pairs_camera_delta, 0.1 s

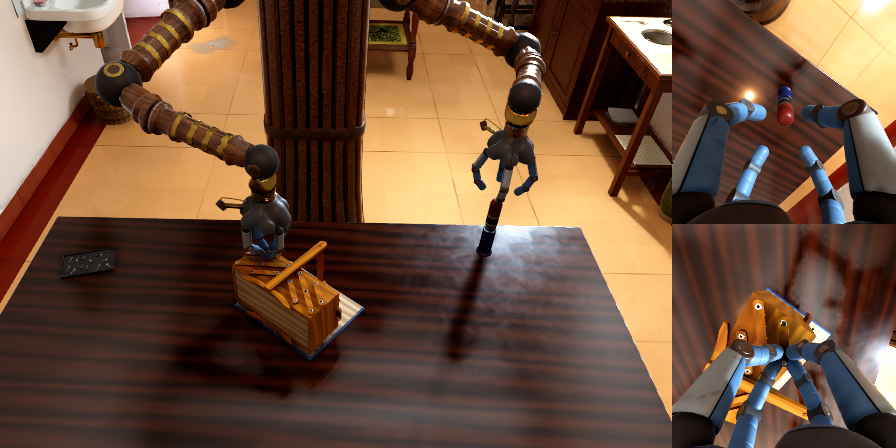R -180 69 1489, -3 75 66, 76 -41 50, 13, tips 0 -15 177, 16 2 177, 2 17 177, -16 -2 178. L 464 -104 1595, -2 75 66, 22 -64 73, 76, tips 0 47 179, 48 0 179, 0 -48 179, -48 0 179. Base. Camera 1982, 2 -75 -66

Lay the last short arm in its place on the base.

R: position x=+0 y=+3 z=+2 grip=-13 thumb thumb_x=+0 thumb_y=+1 thumb_z=+0 index index_x=-3 index_y=-1 index_z=-2 middle middle_x=-2 middle_y=-3 middle_z=-2 ring ring_x=+4 ring_y=+2 ring_z=-2 | L: position x=+0 y=+0 z=+0 thumb thumb_x=+0 thumb_y=+0 thumb_z=+0 index index_x=+1 index_y=+0 index_z=+0 middle middle_x=+0 middle_y=+0 middle_z=+0 ring ring_x=+0 ring_y=+0 ring_z=+0 | base forward=+0 left=+0 turn_left=+0.0
